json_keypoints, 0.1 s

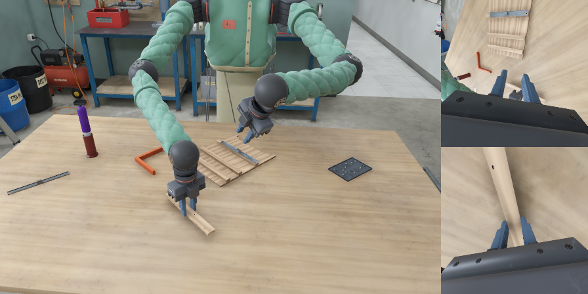R 1020 -101 33, 0 1 -100, -71 71 0, 26. L 906 64 255, -38 -32 -87, 67 55 -50, 31. Base. Camera 1798 81 760, -85 -9 -53, -10 99 0
{"right": {"points": [1019.4, -102.0, 153.3, 1036.3, -116.9, 33.2, 1003.6, -84.2, 33.4]}, "left": {"points": [951.8, 102.3, 358.8, 923.0, 77.9, 242.0, 888.9, 49.5, 267.6]}, "base": [0.0, 0.0, 0.000]}

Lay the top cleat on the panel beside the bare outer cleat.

{"right": {"points": [1002.4, -101.8, 184.6, 1020.9, -100.0, 65.6, 1004.8, -87.9, 65.0]}, "left": {"points": [940.6, 92.9, 332.4, 911.6, 68.5, 215.7, 877.6, 40.2, 241.3]}}
